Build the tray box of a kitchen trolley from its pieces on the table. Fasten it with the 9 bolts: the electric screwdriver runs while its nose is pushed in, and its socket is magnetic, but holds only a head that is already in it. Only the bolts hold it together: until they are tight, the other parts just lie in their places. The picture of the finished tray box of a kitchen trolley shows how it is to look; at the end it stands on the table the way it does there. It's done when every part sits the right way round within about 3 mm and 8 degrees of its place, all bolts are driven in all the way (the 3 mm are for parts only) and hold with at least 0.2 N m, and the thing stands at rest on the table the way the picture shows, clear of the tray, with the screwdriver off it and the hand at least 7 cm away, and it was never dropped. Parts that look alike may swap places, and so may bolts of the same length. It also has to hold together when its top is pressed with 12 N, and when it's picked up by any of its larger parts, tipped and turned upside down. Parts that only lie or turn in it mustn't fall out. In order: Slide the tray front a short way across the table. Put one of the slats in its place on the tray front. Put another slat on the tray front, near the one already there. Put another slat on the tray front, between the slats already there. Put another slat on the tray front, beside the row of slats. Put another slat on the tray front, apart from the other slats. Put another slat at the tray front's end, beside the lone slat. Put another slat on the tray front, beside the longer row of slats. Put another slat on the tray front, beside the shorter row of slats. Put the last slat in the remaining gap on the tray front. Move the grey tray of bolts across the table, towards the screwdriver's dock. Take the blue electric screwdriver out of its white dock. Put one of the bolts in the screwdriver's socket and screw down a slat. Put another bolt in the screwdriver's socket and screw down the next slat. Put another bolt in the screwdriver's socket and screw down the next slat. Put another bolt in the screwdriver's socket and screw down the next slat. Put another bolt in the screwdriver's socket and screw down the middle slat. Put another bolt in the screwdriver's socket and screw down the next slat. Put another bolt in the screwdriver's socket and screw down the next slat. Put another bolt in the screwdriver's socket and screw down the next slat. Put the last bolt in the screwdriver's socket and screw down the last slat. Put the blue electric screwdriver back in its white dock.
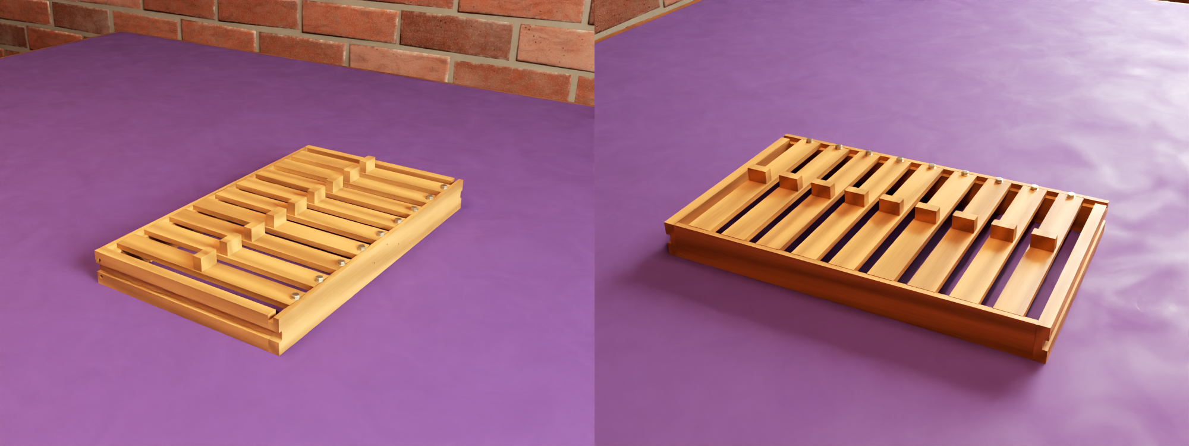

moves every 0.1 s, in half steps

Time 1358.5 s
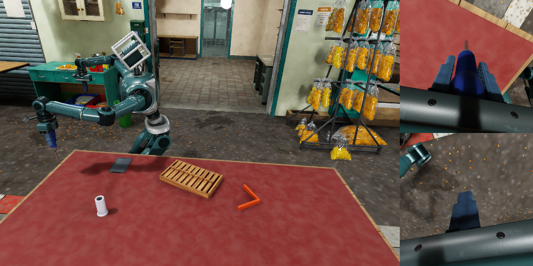C528 R280648695501600503400501504000e319604757 L313666516501600500490500600035e384628523

L565492447500482500500
L571490442500482500500
L574490441501480498500
L575490442501480498500
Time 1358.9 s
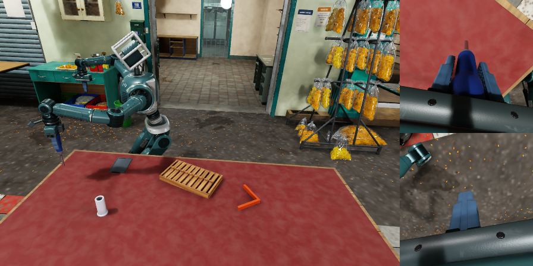C528 R280648695501600503400501504000e319604757 L327665504502600500477500597035e397628519

L574490441500480500500
L574490441498480499500
L575490442498480499500
L574490444500480500500
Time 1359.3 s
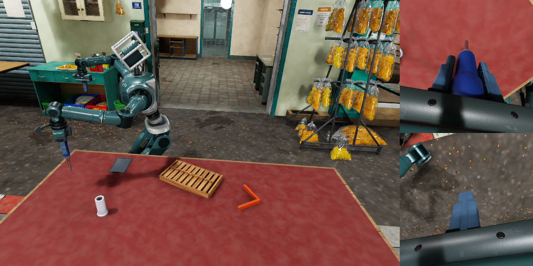C528 R280648695501600503400501504000e319604757 L344663492502600500462501593035e409628518

L574490444500480500500
L573490446500480500500
L573490443500480500500
L574490441500480500500
